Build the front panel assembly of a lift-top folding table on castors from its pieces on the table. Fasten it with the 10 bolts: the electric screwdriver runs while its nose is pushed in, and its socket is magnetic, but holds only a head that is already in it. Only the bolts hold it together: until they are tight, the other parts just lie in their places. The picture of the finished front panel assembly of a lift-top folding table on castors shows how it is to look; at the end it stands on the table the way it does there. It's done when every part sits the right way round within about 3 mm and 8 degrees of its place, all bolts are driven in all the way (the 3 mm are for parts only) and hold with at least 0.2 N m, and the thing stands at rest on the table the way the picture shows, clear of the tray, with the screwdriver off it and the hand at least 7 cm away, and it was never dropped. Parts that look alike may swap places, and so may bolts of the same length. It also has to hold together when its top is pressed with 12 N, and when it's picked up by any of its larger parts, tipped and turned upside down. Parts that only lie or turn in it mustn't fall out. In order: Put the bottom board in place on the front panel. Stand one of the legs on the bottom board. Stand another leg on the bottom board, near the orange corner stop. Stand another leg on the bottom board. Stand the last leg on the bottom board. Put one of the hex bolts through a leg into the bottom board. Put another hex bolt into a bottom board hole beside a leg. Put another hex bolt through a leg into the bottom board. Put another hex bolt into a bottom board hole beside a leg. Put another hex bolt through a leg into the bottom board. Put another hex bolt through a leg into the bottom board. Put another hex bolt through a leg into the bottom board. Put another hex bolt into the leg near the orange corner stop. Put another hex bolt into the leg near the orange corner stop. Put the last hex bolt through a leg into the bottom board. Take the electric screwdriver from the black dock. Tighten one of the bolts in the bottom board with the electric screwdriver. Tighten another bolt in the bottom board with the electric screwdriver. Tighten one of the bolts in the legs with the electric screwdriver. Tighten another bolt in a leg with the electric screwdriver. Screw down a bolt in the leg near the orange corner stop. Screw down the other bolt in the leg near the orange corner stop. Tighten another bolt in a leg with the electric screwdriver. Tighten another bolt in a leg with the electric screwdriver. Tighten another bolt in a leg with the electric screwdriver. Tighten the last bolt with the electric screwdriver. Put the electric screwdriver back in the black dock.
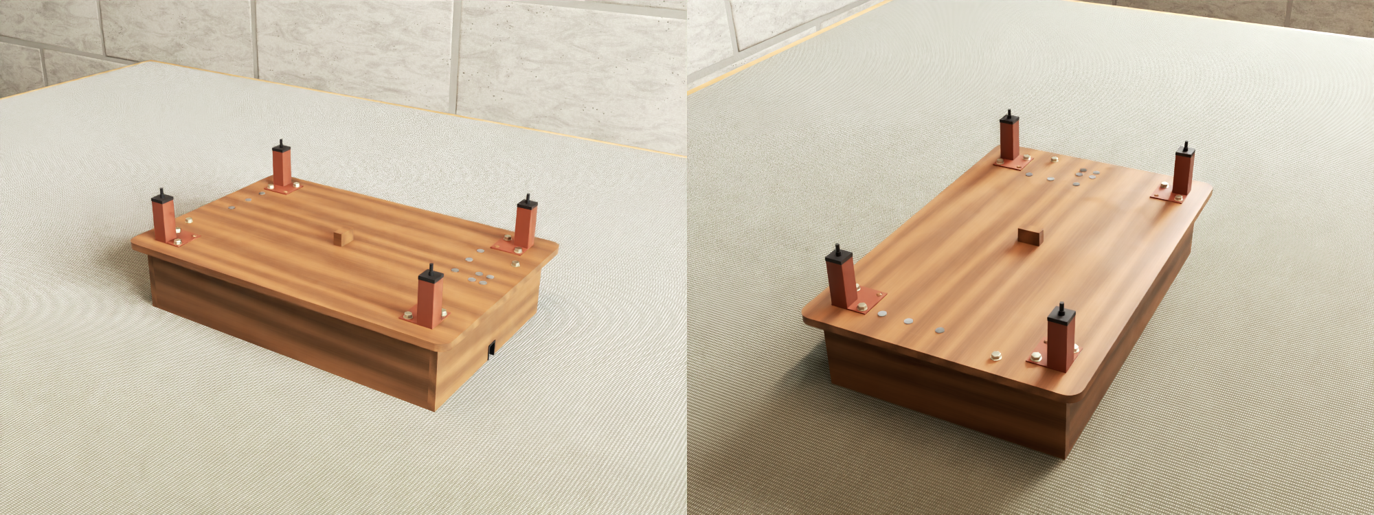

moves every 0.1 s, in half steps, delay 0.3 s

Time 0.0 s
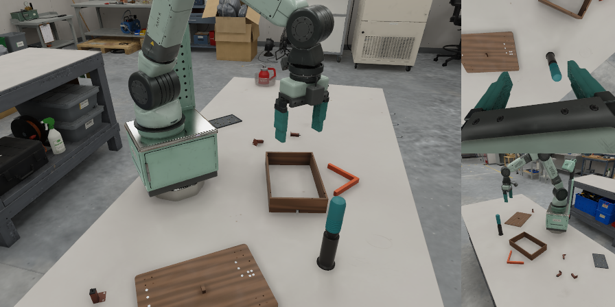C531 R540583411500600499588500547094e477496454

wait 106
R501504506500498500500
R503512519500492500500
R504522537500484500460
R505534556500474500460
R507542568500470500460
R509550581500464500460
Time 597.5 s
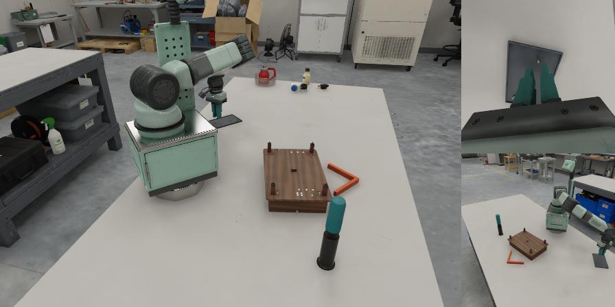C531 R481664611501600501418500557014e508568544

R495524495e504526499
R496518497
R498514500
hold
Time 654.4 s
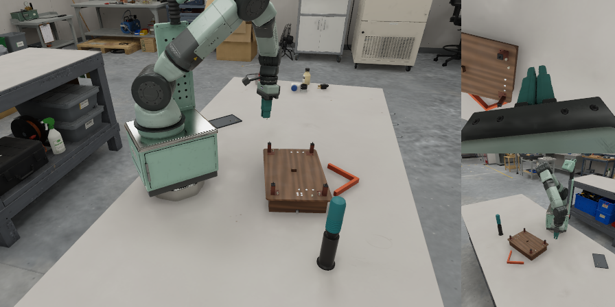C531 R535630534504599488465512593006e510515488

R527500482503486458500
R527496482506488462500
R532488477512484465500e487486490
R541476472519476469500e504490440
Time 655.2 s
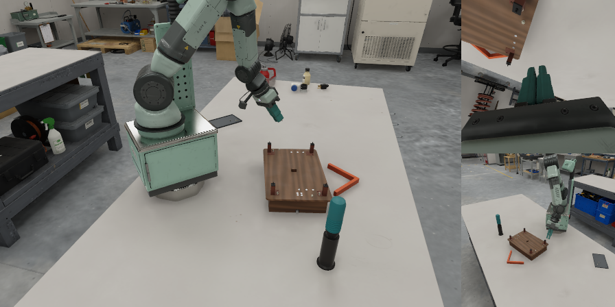C531 R548627524555583510450523584006e499505486

R525538435497452508500
R547544449487458516500
R567542460478464523500
R574536471474470524500
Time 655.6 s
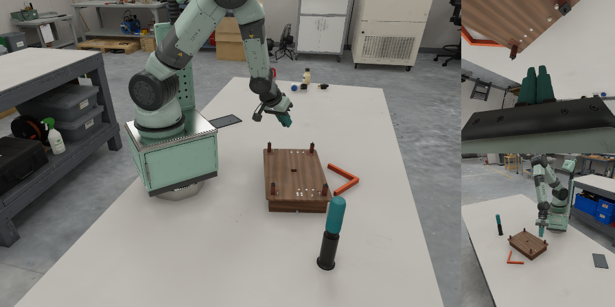C531 R553629512545584531425516564006e501507465

R568536479474478524500
R555542487479484519500
R541546495484488512500
R528544501491494507500
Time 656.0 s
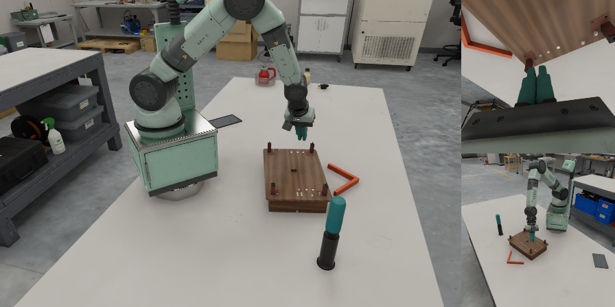C531 R567638503522594526409510540006e510515468

R516540503493496503500
R508530503
R504518503500500500500
R502510500
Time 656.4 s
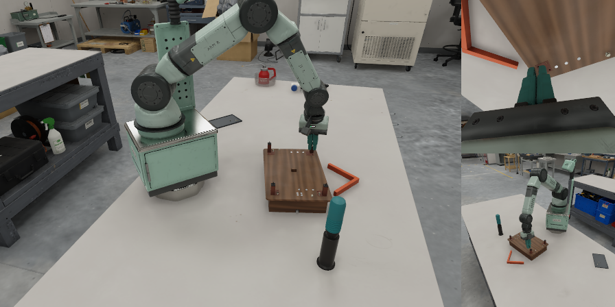C531 R575648502511598517405505532006e520527480

R500506500
R500504502
hold
hold
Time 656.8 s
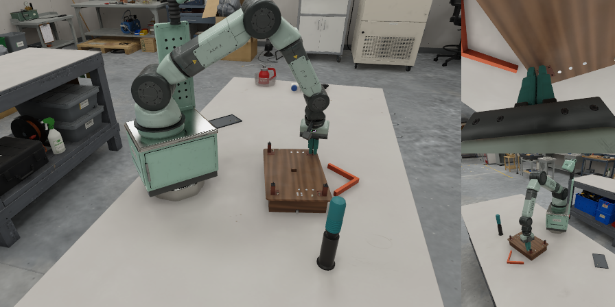C531 R576651503511598517405505532006e521529480

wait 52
R500502500
R502504502
R502506502
hold
R500504500
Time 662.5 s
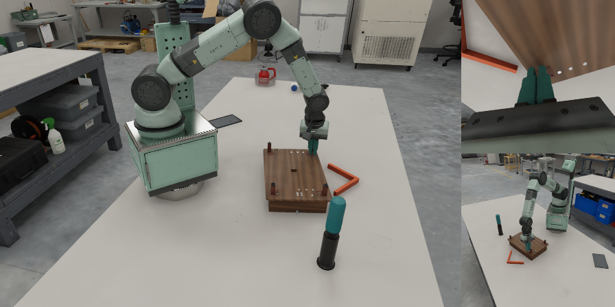C531 R576652503511598517405505532006e522530480

hold
R500502500
hold
R500502500
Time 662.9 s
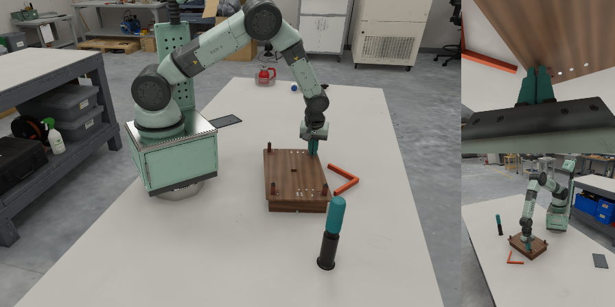C531 R576653503511598517405505532006e522530481

hold
R500504500
R500506500
R500506500
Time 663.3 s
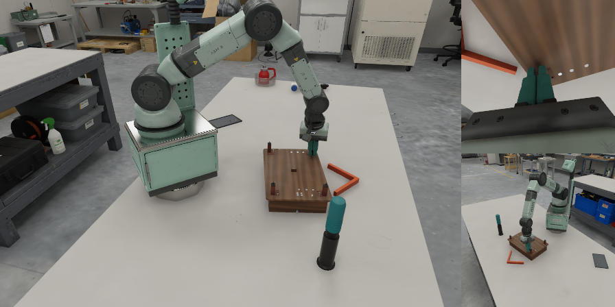C531 R576653503511598517405505532006e522531481

R500504500
R500504500
R500504500
R500504500
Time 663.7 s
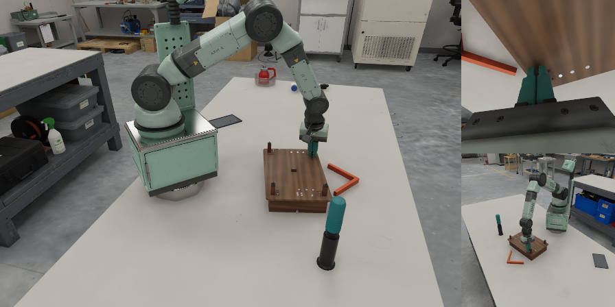C531 R576655503511598517405505532006e523531481

hold
hold
hold
hold
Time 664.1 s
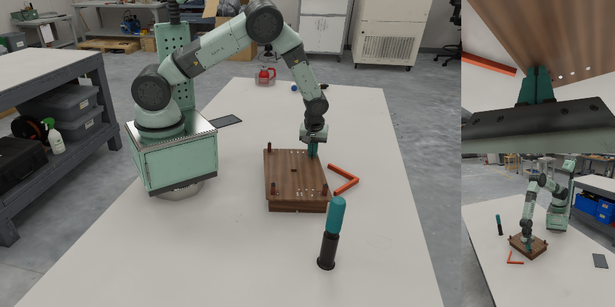C531 R576655503511598517405505532006e523532481

hold
hold
hold
hold
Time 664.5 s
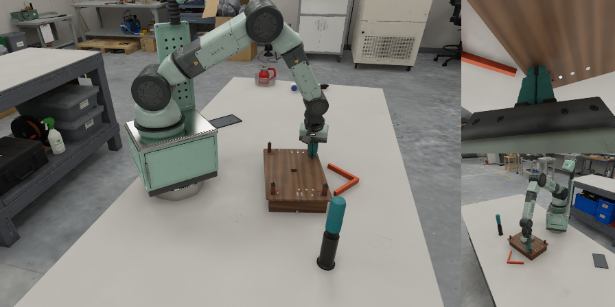C531 R576655503511598517405505532006e523532481

hold
hold
hold
R500502500
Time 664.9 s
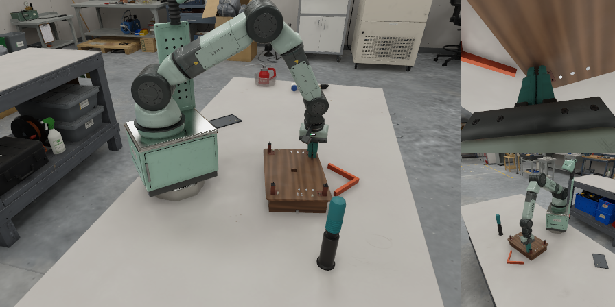C531 R576655503511598517405505532006e523532481

hold
R500502502
hold
R498502500
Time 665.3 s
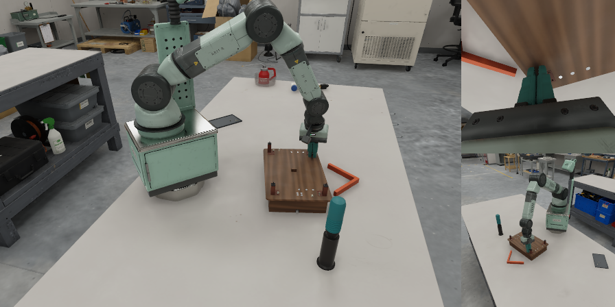C531 R576655503511598517405505532006e523532480

hold
R500502498
hold
R502502500
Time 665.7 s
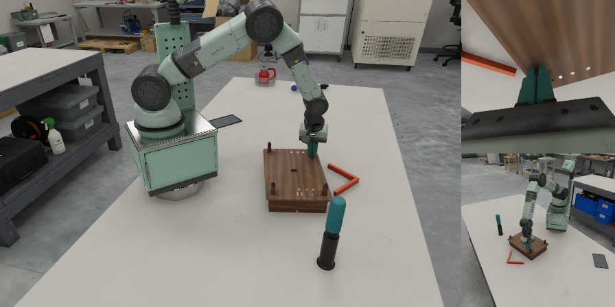C531 R576655503511598517405505532006e523532480

hold
hold
hold
hold
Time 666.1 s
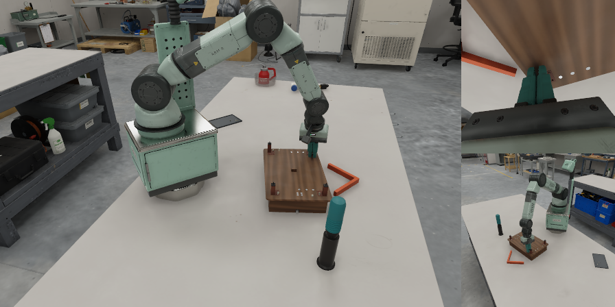C531 R576655503511598517405505532006e523532480

hold
hold
hold
hold
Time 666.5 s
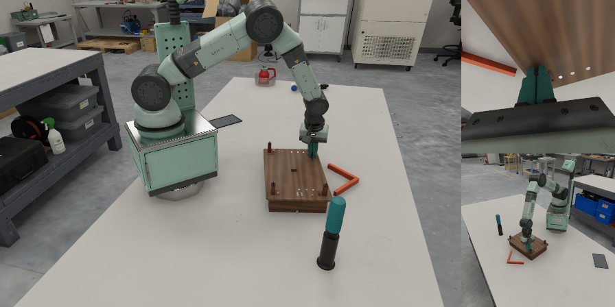C531 R576655503511598517405505532006e523532480

Re503506472
hold
hold
hold
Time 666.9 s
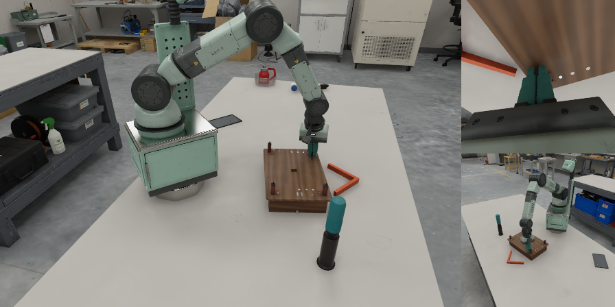C531 R576655503511598517405505532006e523532480

R500500500500500500515
R500500500500500500508
hold
hold
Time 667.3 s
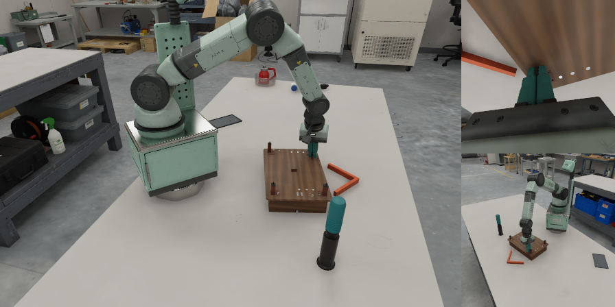C531 R576655503511598517405505532006e523533477

R500498500
R500486498
R498472498
R497466493
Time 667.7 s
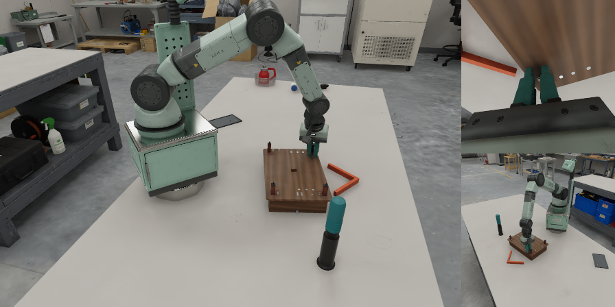C531 R576655503511598517405505532014e523533477

R497470491
R499484494
hold
hold
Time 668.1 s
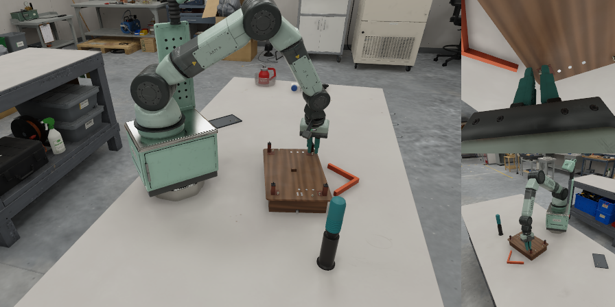C531 R576649502511598517405505532014e520528476

hold
hold
hold
hold
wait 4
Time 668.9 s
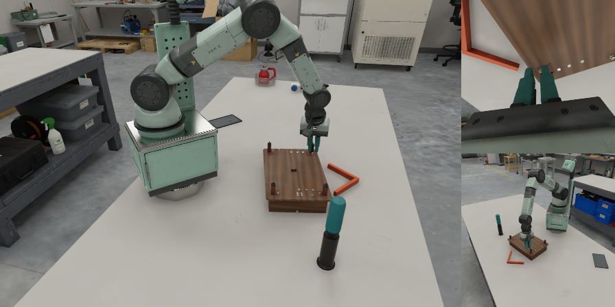C531 R576648502511598517405505532014e520527475

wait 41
R500498500
R497484504500498500500
R494468509500494500500
R479466527498484500500
R463468551498470500500
R448486569496460501500
R443504574496456501500
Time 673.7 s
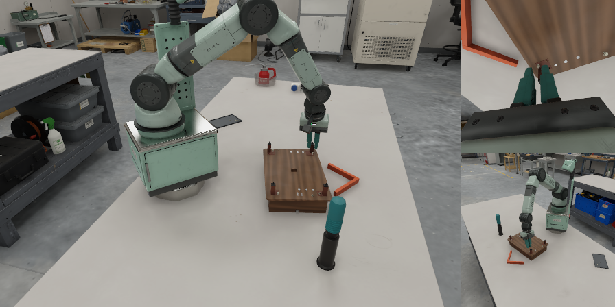C531 R574643505510598517404506526014e518523476

R459508550498468502500e502504511
R485504516e508510477
Re511514459
Re511516455
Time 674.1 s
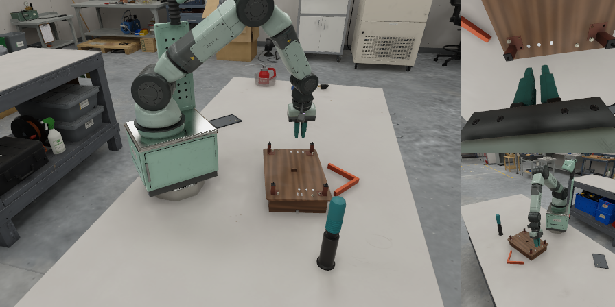C531 R563642518505599517400505498014e516521481

Re511518455
Re512522453
R500500500500500500507e512524453
R484504522500488500500e510522477
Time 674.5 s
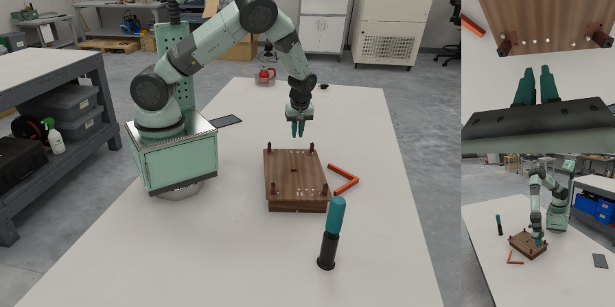C531 R563642518504599517400505497014e518525472

R458510556498466500500
R440514579496452499500
R438514583496450499500
R440512583496450499500
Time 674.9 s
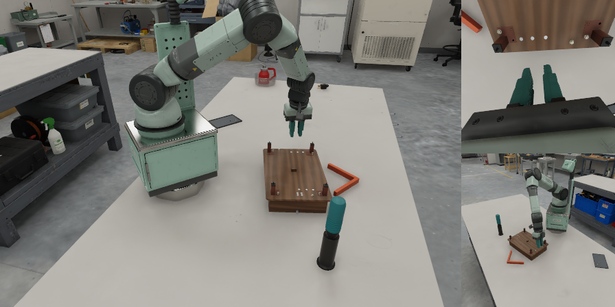C531 R560642522503599517401505490021e520528467

R440512581496452499500
R438514583496452499500
R438514579496452499500
R436516585496450499500
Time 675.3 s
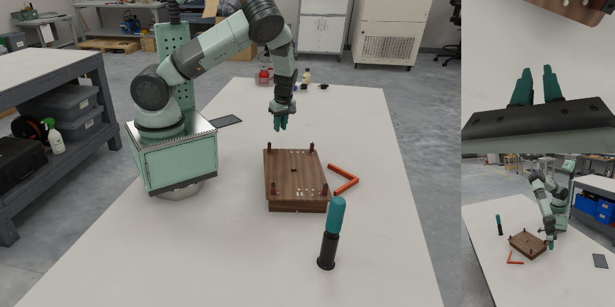C531 R545646543498599513414505449021e523531482

R438516583496450497500e503528569
R440514581496450497500
R440514583496450497500
R440516579499452496500
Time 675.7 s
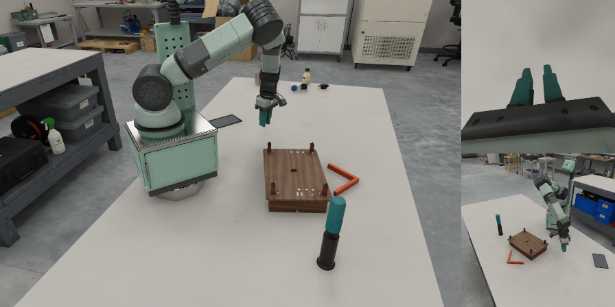C531 R533649559495599509435503424021e523535493

R440516581499452496500
R440514581499452496500
R440514581499452496500
R442516582499452496500
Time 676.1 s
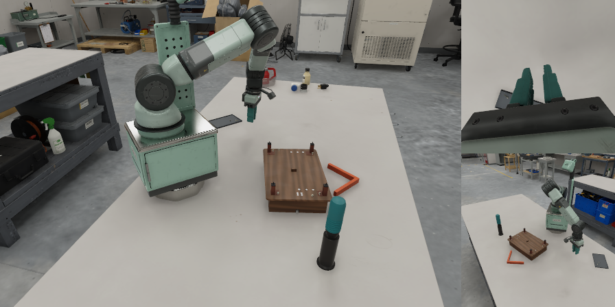C531 R518653580495600504473502404021e521543514

R440516583501452496500
R442514580501454496500
R448514573501456496500
R458518560501464496500
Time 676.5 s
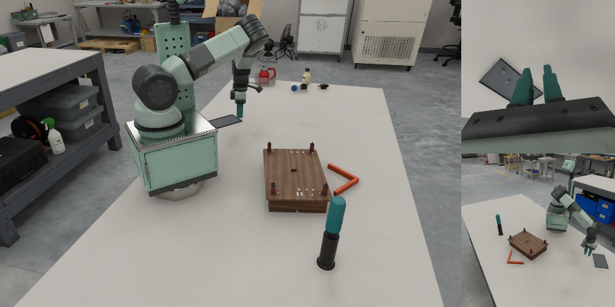C531 R505656598497600501510501401021e515552530

R466524547500472498500e480546535
R476526533500482498500
R487524516502490498500e498536510
R495514507502496500500
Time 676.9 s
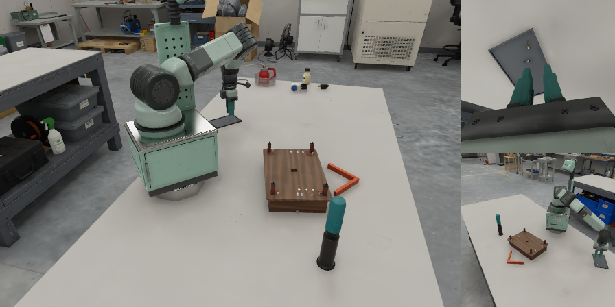C531 R496660612499600500538500407021e508561542

R498510502
R500504502
hold
hold
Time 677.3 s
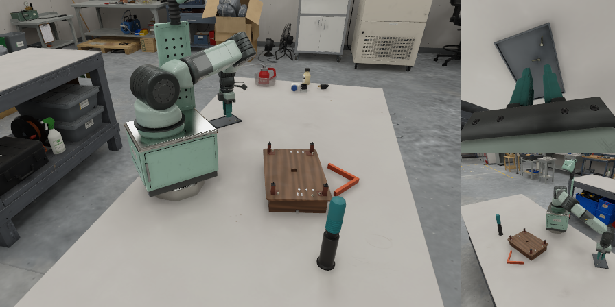C531 R494664614499600501542501409021e508566543

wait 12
R502504502500498500500
R507514505500494500500
R511524506500492500500e504532499
R511526506500492500500
